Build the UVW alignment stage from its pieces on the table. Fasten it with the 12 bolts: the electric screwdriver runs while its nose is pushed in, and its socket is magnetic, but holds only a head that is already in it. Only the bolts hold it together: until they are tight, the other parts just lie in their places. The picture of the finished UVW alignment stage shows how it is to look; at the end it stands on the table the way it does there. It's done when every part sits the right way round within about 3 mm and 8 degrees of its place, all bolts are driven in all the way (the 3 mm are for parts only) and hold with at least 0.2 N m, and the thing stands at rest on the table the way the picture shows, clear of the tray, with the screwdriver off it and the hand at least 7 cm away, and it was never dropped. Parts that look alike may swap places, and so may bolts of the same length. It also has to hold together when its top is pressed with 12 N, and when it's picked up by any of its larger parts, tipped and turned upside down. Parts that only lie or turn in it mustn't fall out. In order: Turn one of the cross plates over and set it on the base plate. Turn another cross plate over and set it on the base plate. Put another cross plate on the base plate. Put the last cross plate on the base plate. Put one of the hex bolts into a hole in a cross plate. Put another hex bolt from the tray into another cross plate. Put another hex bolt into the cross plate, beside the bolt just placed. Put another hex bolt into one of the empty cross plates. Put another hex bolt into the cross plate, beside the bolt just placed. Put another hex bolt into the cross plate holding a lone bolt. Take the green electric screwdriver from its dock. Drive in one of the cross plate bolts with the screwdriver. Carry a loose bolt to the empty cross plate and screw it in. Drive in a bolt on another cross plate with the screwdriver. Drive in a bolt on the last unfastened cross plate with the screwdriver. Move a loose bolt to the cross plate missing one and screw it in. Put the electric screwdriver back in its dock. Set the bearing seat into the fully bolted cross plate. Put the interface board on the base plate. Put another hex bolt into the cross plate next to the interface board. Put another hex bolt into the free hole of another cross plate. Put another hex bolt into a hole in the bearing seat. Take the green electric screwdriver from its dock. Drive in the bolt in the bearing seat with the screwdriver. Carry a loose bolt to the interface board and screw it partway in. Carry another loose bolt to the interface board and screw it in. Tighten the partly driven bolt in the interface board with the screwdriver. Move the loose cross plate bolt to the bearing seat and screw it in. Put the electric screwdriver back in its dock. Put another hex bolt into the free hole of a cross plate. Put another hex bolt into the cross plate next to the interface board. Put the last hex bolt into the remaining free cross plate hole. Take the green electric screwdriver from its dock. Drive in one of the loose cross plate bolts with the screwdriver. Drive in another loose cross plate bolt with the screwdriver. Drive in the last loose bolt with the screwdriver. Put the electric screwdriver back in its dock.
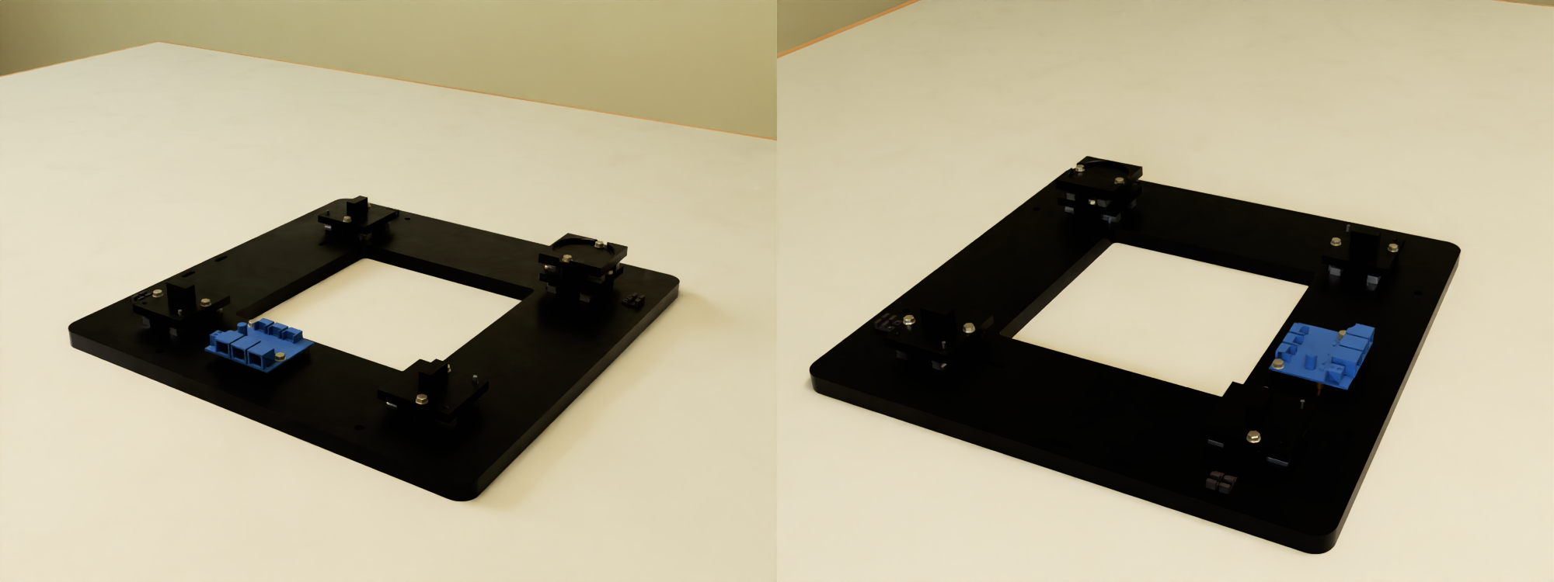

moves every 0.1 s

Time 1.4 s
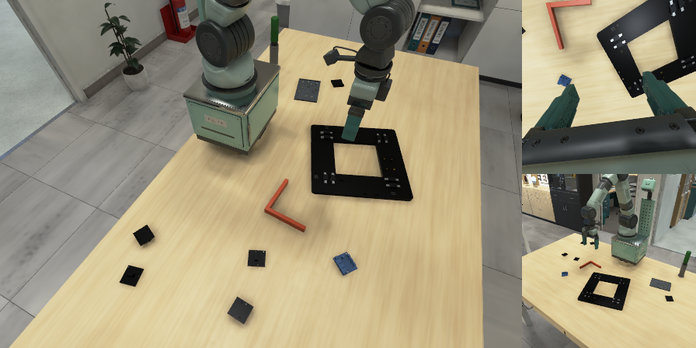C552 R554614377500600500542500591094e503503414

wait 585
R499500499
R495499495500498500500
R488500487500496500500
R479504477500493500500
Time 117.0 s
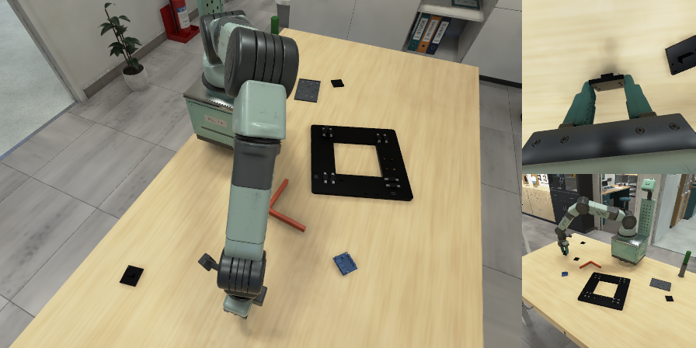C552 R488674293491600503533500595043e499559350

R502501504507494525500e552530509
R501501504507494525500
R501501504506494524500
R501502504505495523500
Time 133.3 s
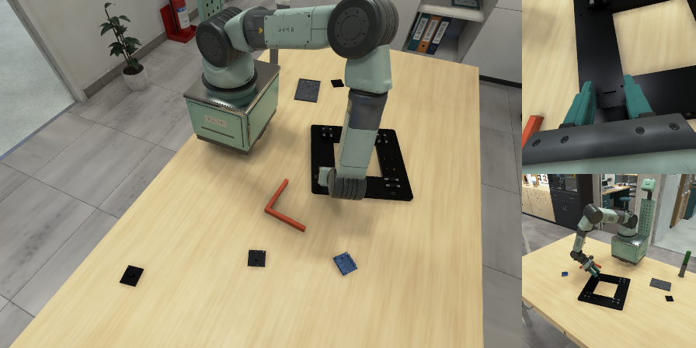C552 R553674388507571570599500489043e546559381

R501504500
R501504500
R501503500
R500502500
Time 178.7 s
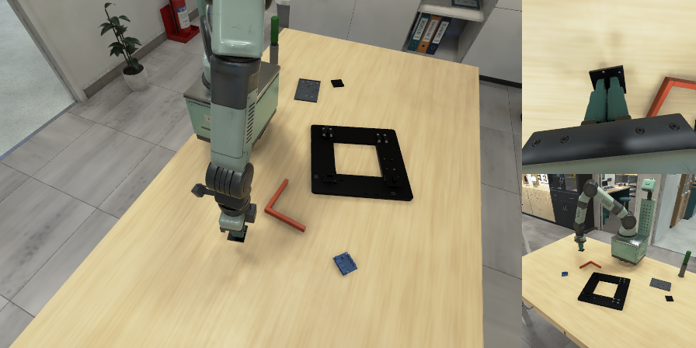C552 R487663333500600500519501598007e492530365

R548498524501499500500e536495516
R547499525
R548499526500499500500
R546499525
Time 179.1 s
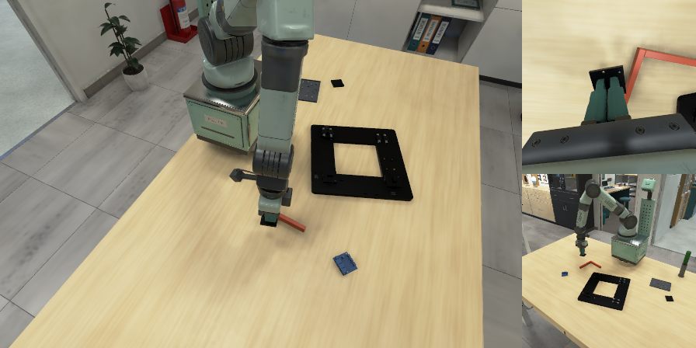C552 R508663343500600500518500598007e507528372

R544498524500499500500
R544499526
R545499528500499499500
R545500530
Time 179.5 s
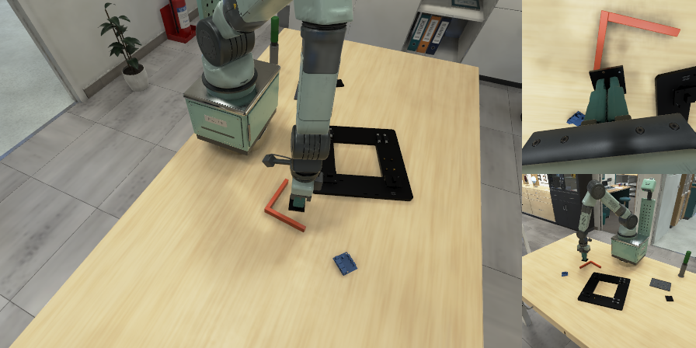C552 R527662354500600500517500599007e520527381

R546500531501499500500
R544501531501499500500e532503533
R542500531500499500500
R543500533
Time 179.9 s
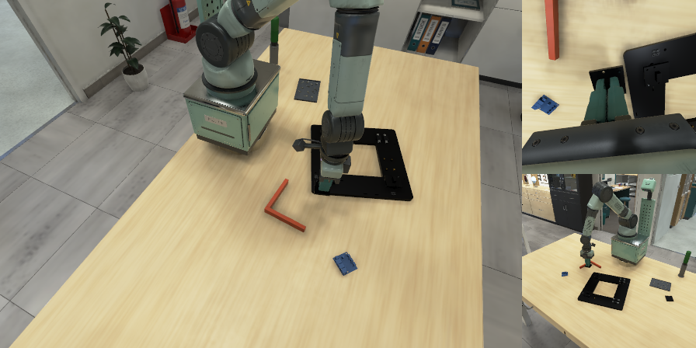C552 R545662367500600500516500599007e533528395

R543500534500499500500
R542501535
R540501535500499499500
R540502538
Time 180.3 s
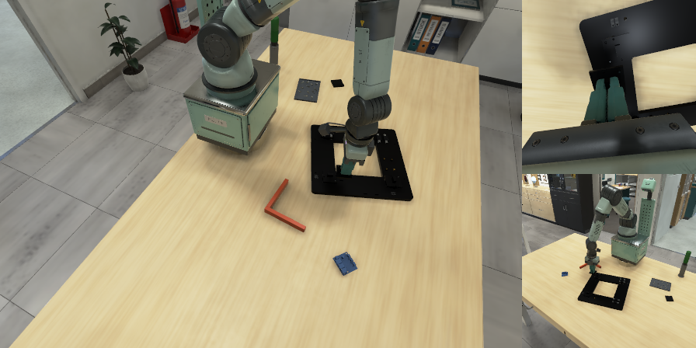C552 R564663382500600500515500599007e543530410

R540503539500499500500
R540503539500498500500
R539503540
R538504539e513514539
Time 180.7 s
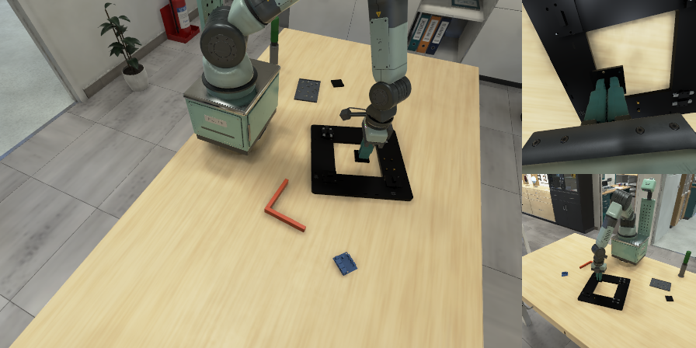C552 R581664398500600500513500599007e550535426

R537505538500499500500
R536505539
R534505540
R533506539500499499500
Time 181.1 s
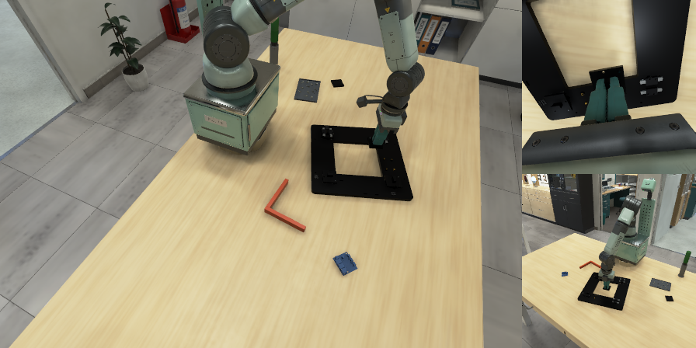C552 R596667415500600500512500599007e555542441

R532508539
R529512537500499500500
R524516531500499500500
R517517521
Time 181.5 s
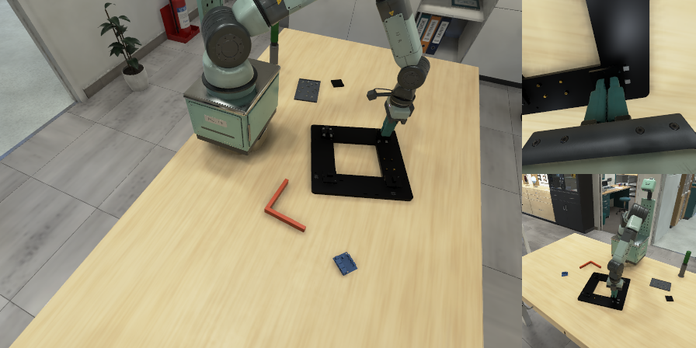C552 R608672429500600499510501599007e558551451

R508515511
R502509502
hold
hold
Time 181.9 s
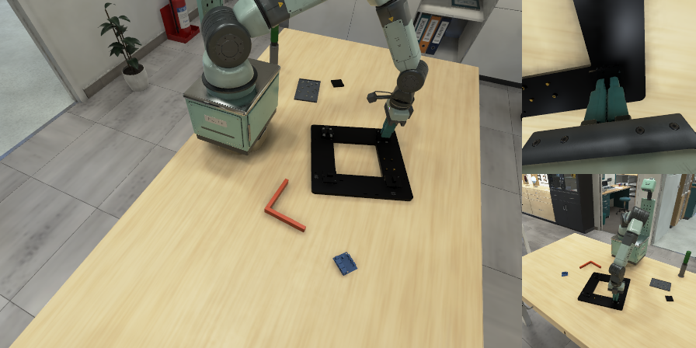C552 R609675430500600500510500599007e560555452

hold
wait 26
R500501501
R501503502
R501504502
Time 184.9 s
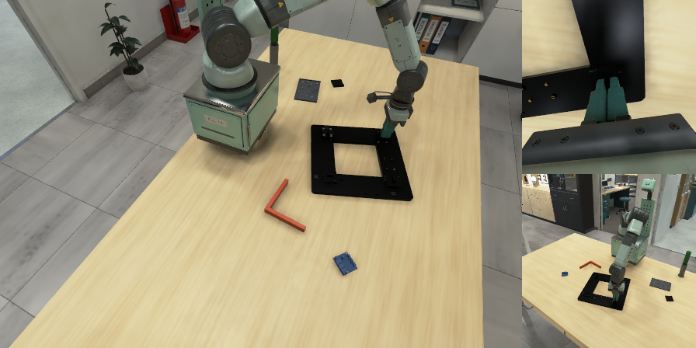C552 R609676431500600500511500599007e560555452

hold
R500502500
R500503499e501504502
R500503499
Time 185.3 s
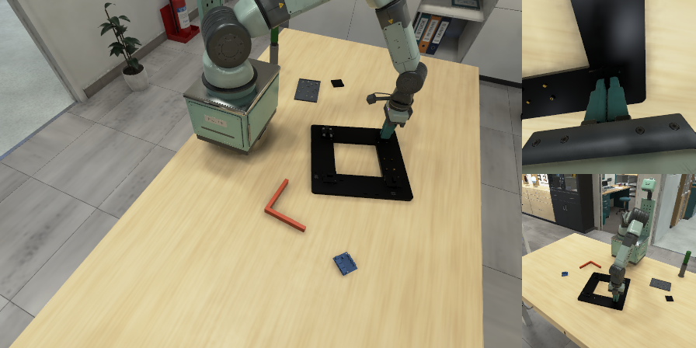C552 R609677430500600500510500599007e560556452

R500502500
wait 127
R500502500500500500515
R500502500500500500512
hold
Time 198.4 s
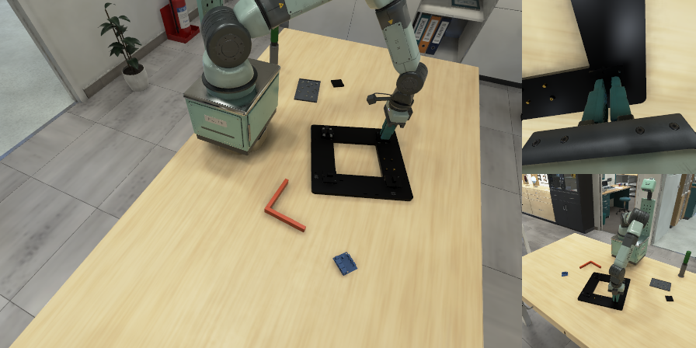C552 R609678430499600500510500599018e561557452

hold
hold
hold
R501496501
R501489501
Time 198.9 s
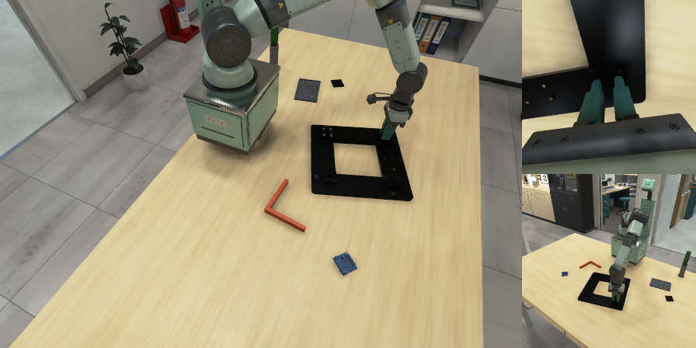C552 R609677431500600500510500599019e560557452

R498482506500495498500
R494476515500486496500
R490477524500479494500
R488482529501475493500
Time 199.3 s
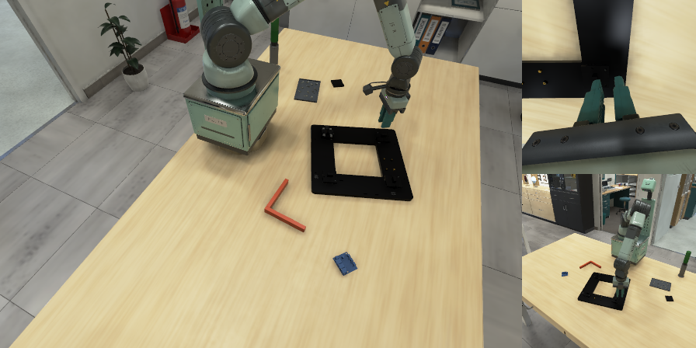C552 R606668438507600501488500599019e555546454

R486489530502474493493
R484492530502474493500
R483494530503474493500
R483494528504473494500
